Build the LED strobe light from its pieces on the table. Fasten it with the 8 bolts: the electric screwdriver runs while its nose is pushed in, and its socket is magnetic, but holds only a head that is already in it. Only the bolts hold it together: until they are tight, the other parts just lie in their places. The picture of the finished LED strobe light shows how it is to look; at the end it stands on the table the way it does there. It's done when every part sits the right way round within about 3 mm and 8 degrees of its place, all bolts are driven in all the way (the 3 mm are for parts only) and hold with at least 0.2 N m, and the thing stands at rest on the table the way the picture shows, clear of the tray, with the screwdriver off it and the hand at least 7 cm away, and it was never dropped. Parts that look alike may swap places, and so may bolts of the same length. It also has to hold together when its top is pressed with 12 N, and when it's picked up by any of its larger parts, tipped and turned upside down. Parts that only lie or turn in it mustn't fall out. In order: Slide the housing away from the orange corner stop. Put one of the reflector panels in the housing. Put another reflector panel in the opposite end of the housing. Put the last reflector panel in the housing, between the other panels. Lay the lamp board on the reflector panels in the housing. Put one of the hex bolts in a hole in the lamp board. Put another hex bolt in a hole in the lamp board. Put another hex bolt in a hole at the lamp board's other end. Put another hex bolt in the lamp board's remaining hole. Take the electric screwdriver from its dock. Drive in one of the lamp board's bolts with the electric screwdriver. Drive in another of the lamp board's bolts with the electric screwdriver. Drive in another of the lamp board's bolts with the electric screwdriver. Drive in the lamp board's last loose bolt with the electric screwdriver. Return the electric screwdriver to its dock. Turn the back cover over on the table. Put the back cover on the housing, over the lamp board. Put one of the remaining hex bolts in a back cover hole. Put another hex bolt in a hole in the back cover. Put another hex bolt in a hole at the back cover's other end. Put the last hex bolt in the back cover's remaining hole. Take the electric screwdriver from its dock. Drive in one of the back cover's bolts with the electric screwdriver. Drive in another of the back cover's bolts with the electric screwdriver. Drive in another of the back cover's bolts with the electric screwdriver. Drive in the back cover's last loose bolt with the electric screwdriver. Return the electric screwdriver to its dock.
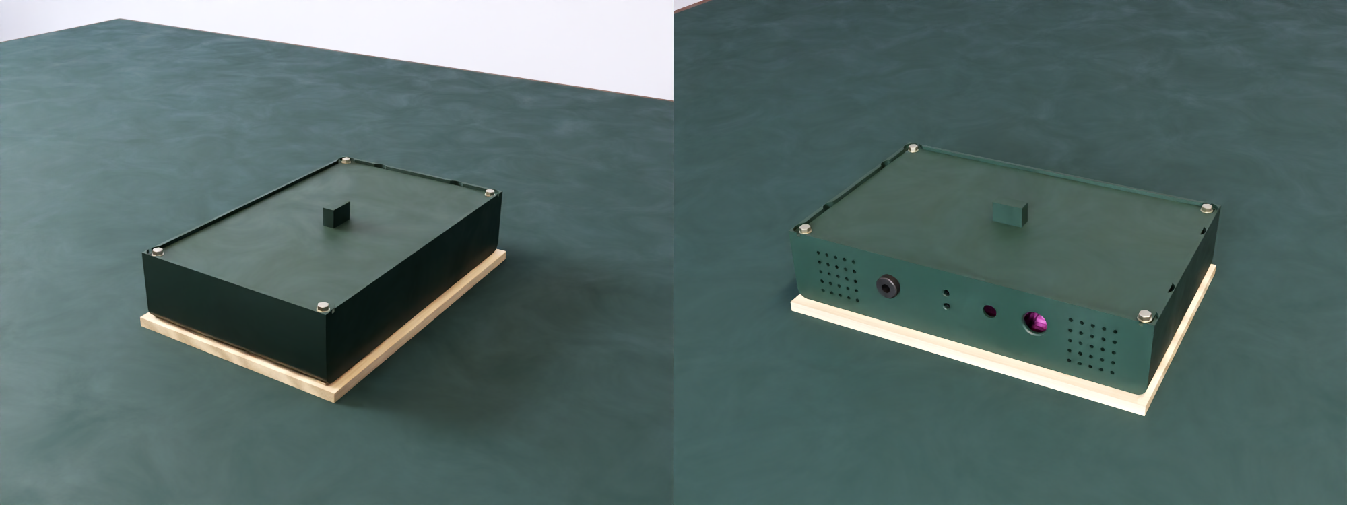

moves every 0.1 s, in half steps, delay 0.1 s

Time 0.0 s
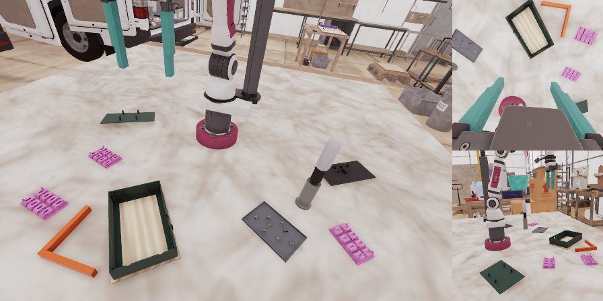C539 R466536347501600500403501522080

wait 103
R498502498500500500460
R495512495500496500460
R490526488502492500460
R484550478502486498460
R477570466500480498467
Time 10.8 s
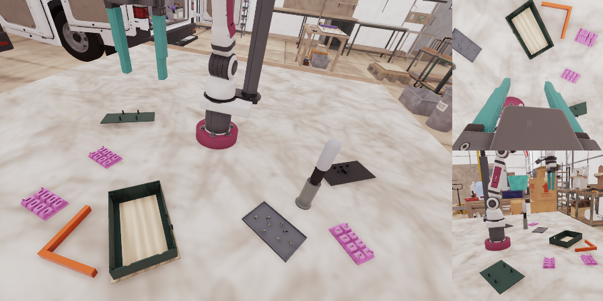C539 R465538346501600501402500520052

R471586457500476500500
R470592452500474502500
R469594454498474502500
R469594456496474499500
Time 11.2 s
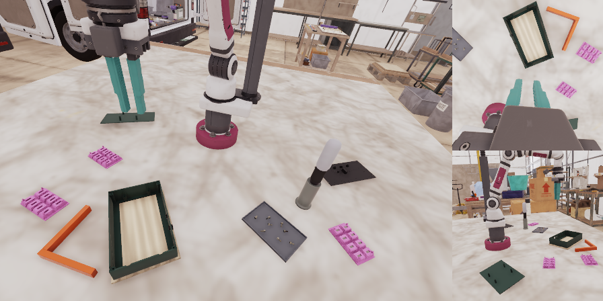C539 R460555338501600502400501504019

R471594455498474500500
R472596453498474502500
R472596453496474501500
R471598455496474501500
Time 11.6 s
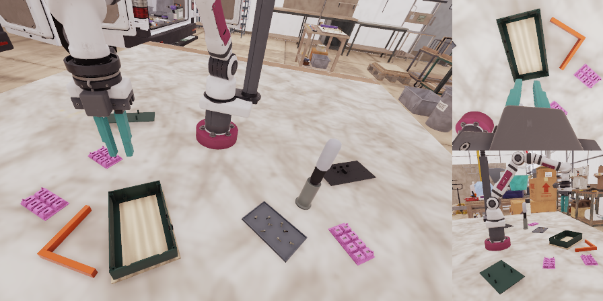C539 R453577328502600502401502483019

R473598455498476502500
R473596457498476502500
R473586463496478501500
R476574468495482503500
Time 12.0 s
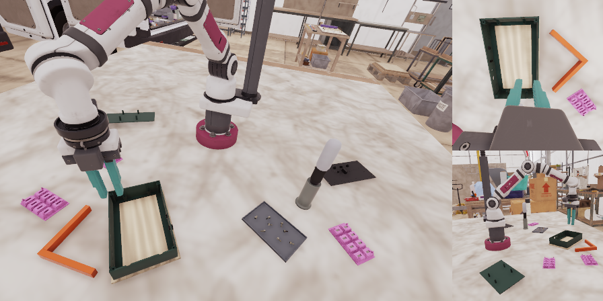C539 R448595320502600503405503468019

R483552476495488503500
R489530483498492502500
R495512493498496502500
R498504498
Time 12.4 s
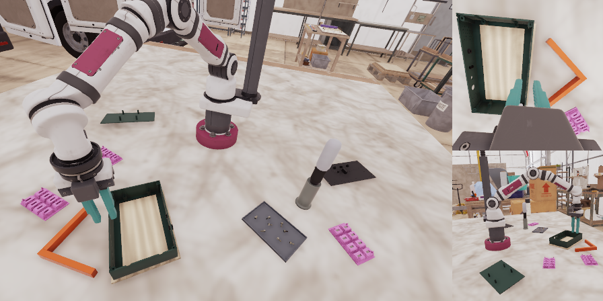C539 R445606315501600501409501459019

hold
hold
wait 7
R500502500
R500508500
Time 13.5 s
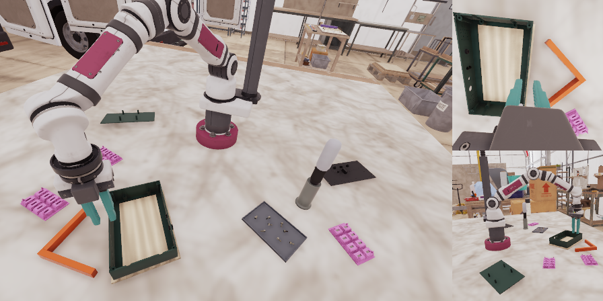C539 R444607315500600500409501459019

R500518500
R500526500
R502532502
R502534502
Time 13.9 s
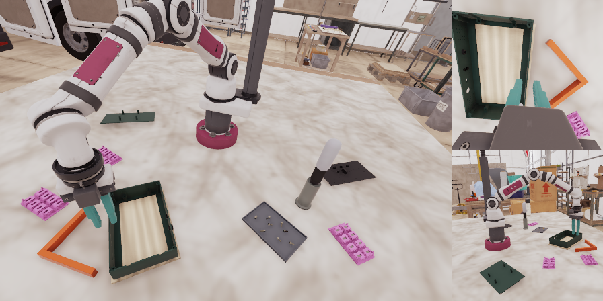C539 R444611315500600500409501459019

R502530500
R500526500
R500518500
R498510500
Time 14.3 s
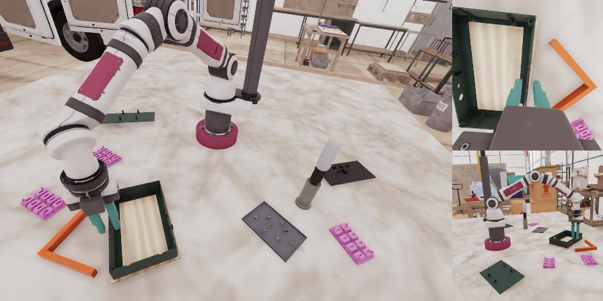C539 R445616315501600501409501459019

R500506500
hold
hold
R500500500500500500482
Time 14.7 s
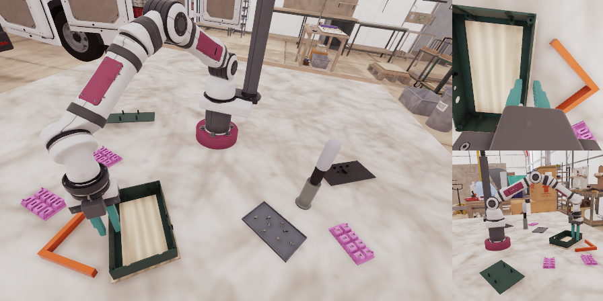C539 R445618315500600500409501459019

hold
hold
hold
hold
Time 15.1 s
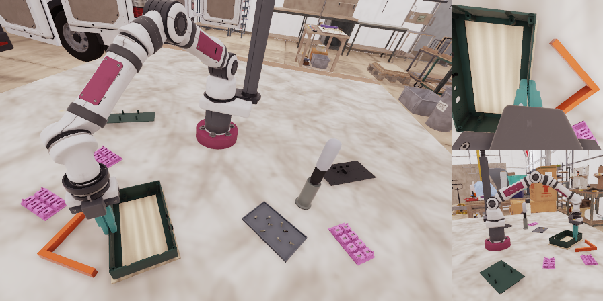C539 R445618315500600500409501459002

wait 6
R505500503500502500500
R512500509500504498500
R521500515500508498500
R529500519502510498500
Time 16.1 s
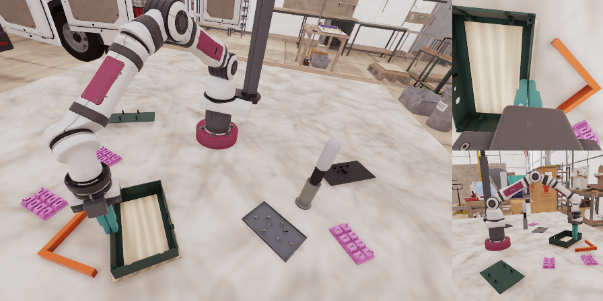C539 R446618316500600500408500460002

R536500522502514498500
R540498525502514498500
R536498524502514498500
R529498519500512500500
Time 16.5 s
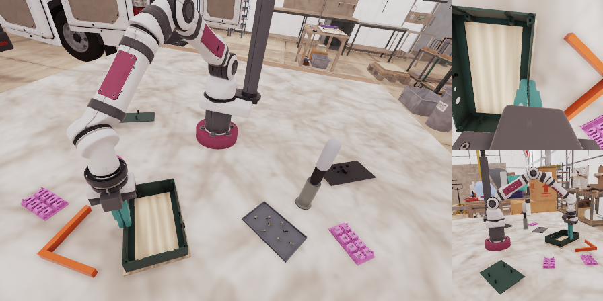C539 R452618320500600500405501468002

R518498512500508500500
R509498506500504498500
R504498501500502498500
R502500500500502500514
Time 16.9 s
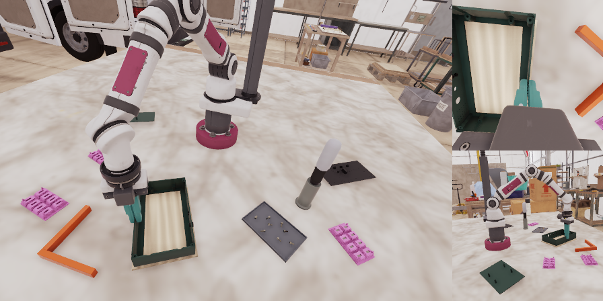C539 R456618323500600500403500475002

R500500500500500500500
hold
hold
R500498500
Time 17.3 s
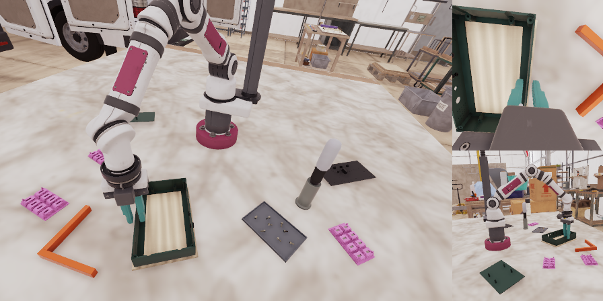C539 R457618323500600500403500475016

R500494500
R500488500
R500480500
R500474502
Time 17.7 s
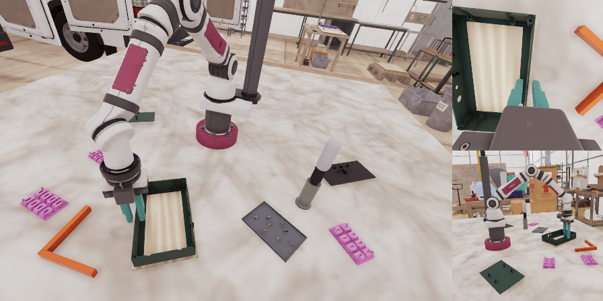C539 R457616323501600500403500475016

R500470502
R500472502
R500480502
R500490500
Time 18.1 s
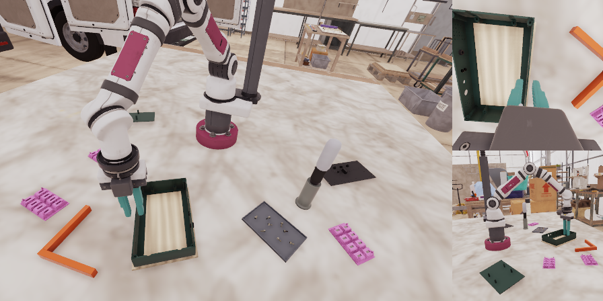C539 R457611323500600500403500475016

R500496500
hold
hold
hold
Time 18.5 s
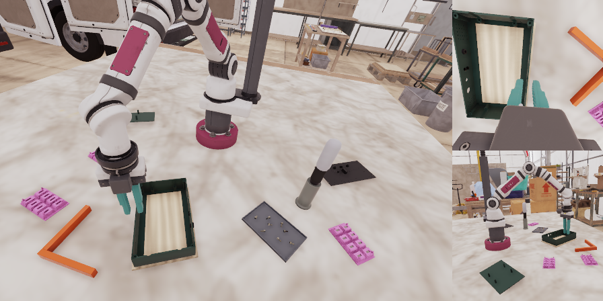C539 R456609323501600500403501475016

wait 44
R500500502
R492498508500504500500
R481494520500508500500
R466490535500512500500
R450488548502518500500
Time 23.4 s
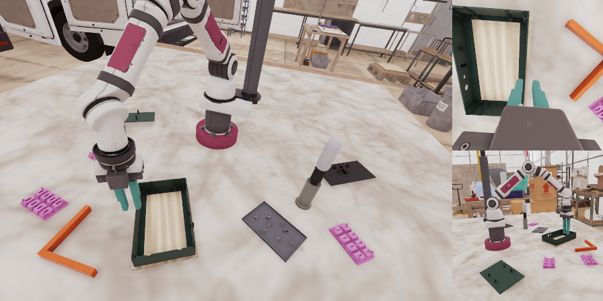C539 R454609326501600500402501478016

R435490563502522500500
R426490574500526500500
R427490580500528500500
R429492579502528500500
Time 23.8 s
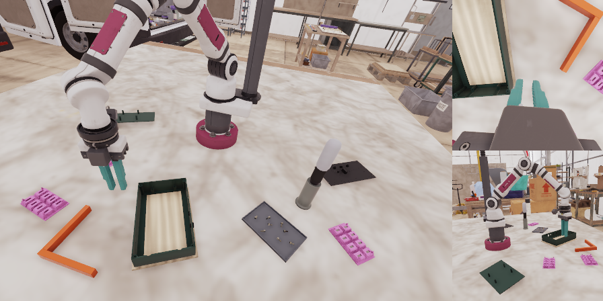C539 R439606342501600499400501497016

R430498575502528500500
R431504573502528500500
R428508574504530501500
R428512574504530501500
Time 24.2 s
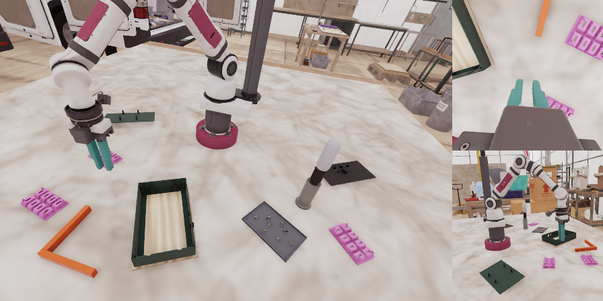C539 R426606355502600499401502515016

R426514574502528502500
R424516573502528502500
R426520576502528502500
R428522574502526502500
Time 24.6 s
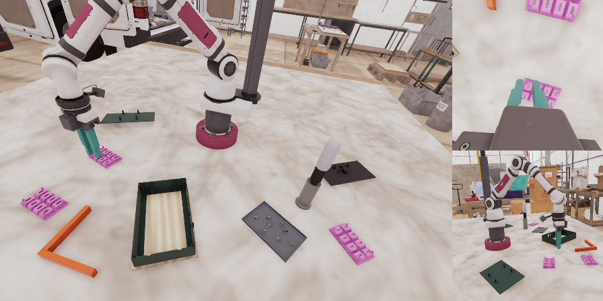C539 R409610372501600499407502537016

R436520566502524502500
R447518554502520500500
R465514537502514500500
R479512522502510502500
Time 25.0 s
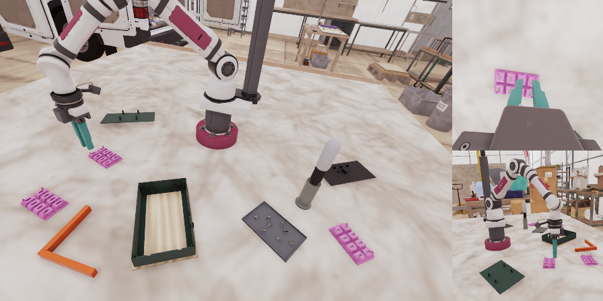C539 R399613382502600499413502549016

R490506510
hold
hold
R500500500
hold
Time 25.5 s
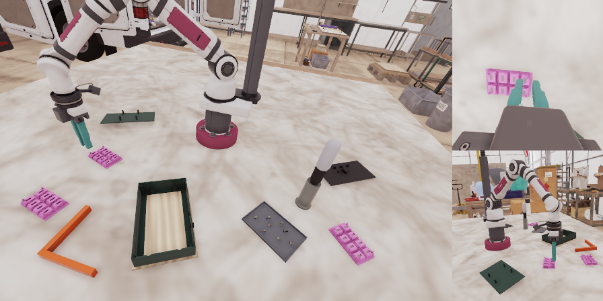C539 R397614384501600500414501551016

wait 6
R500502500
R500510502
R502520502
R500530502
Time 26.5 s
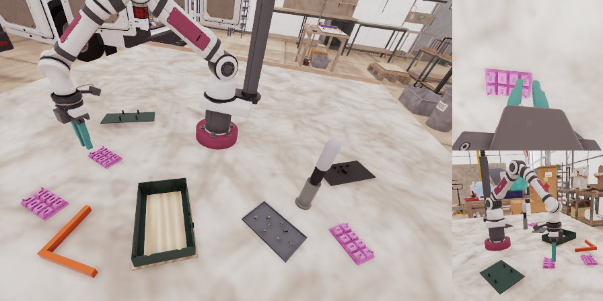C539 R397616384501600500414501551016

R498534502500502500500
R500530502
R500520500
R500512500
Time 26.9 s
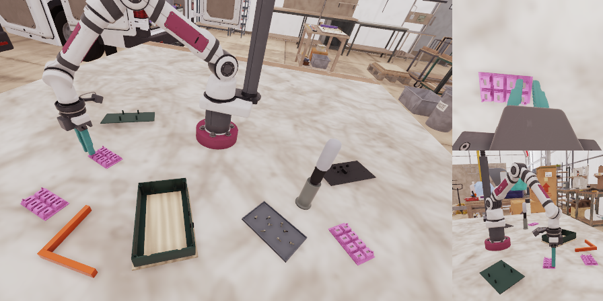C539 R397622385501600500415501552016

hold
hold
R500502500500500500484
hold
hold
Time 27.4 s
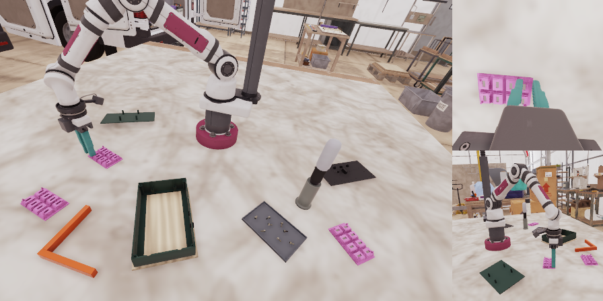C539 R397623385501600500415501552016

hold
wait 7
R500498500
R501492496
R509480488500496500500
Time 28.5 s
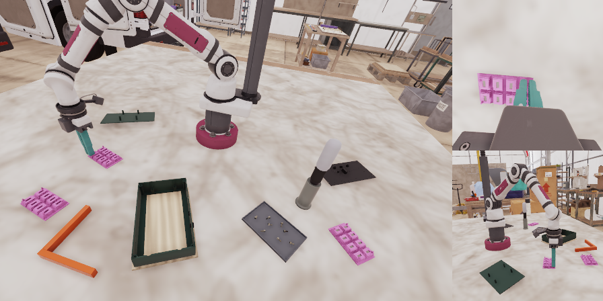C539 R397623385501600500415501552003

R519470478500490500500
R536464465500484500500
R554462450500478500500
R569460439500474498500
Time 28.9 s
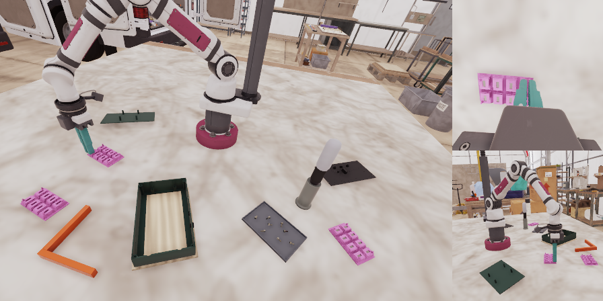C539 R403616379500600500411500545003

R576458435500472498500
R580460434498470498500
R583462432498468498500
R583468430499468496500
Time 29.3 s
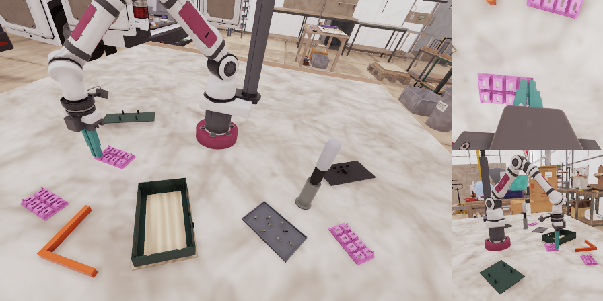C539 R416609367499600500404499529003

R585472431501468496500
R585484431499470496500
R585494429498470498500
R589502430498468498500
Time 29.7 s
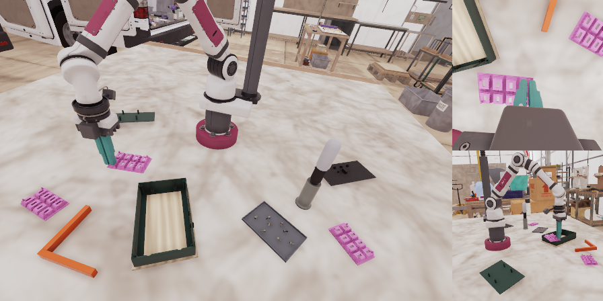C539 R433603353500600501400500507003

R591504430498468498500
R586506435498470498500
R576508443498474498500
R559508458498482498500
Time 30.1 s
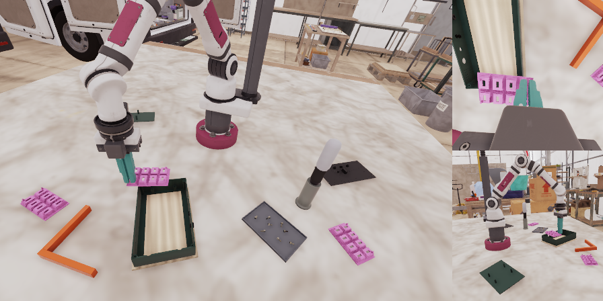C539 R451604340500600501401500485003

R537506473498488498500
R518504485
hold
hold
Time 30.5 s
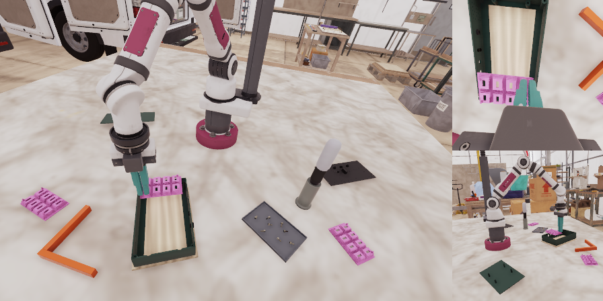C539 R460605333501600501403501475003

hold
hold
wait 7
R500508500
R500518502502498500500
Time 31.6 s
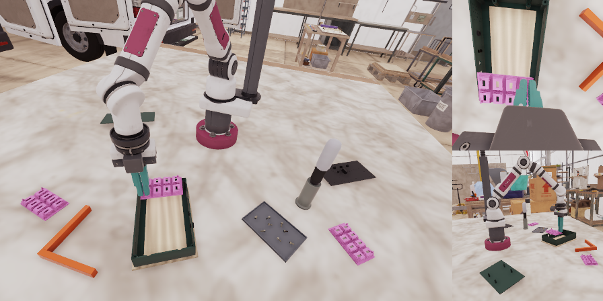C539 R460605333501600500403501475003

R502530502
R502542502500498500500
R502544502
R500540502
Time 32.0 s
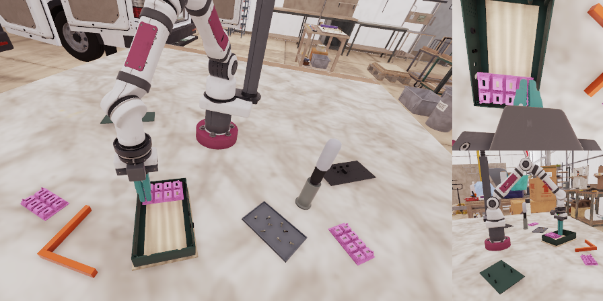C539 R460612334501600501404501474003

R498532500
R498528500
R500520500
R500514502
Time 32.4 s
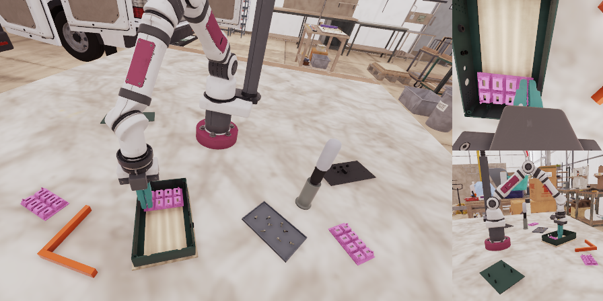C539 R460619334501600501404501474003

R500510502
R500508502498498500500
R502504502
R501502504500500500500
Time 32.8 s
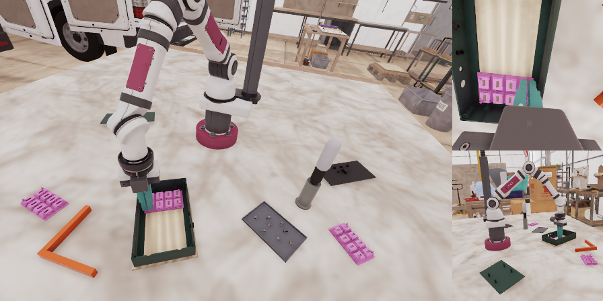C539 R460621334501600500404501473003

hold
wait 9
R500502500500500500515
R500502500500500500510
hold
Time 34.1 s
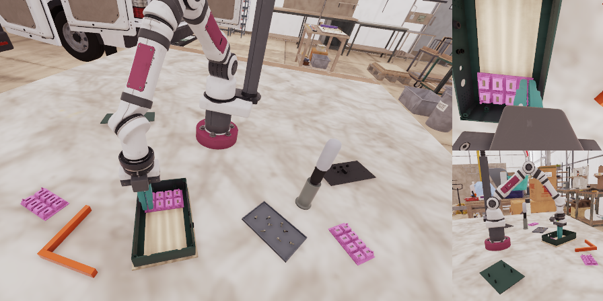C539 R460621335501600500404501473003

hold
hold
R500492500
R500478498
